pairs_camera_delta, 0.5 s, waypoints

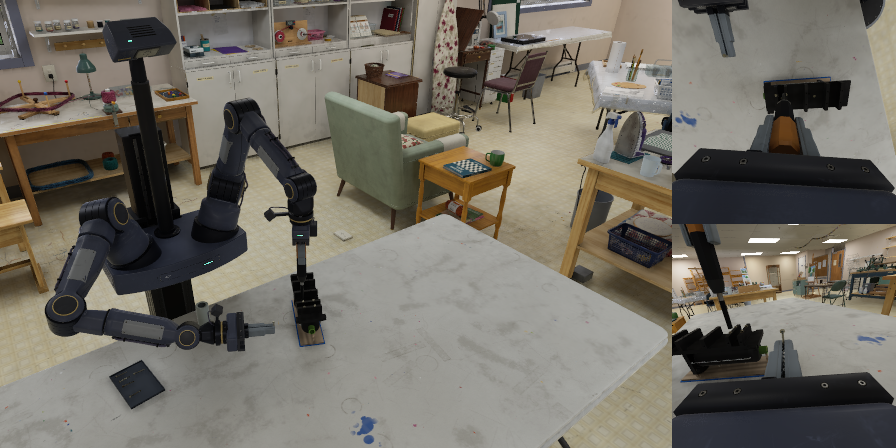R -184 296 1404, 98 -3 20, 19 50 -85, 2. L -99 96 1444, -2 87 50, -4 -50 87, 28. Base. Camera 1081, 1 -87 -50

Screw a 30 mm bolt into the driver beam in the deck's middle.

R: position x=-1 y=+0 z=+0 grip=-1 | L: position x=-28 y=-14 z=-64 rotation rx=-0.6 ry=+26.2 rz=+14.8 grip=-28 | base forward=+0 left=+0 turn_left=+0.0
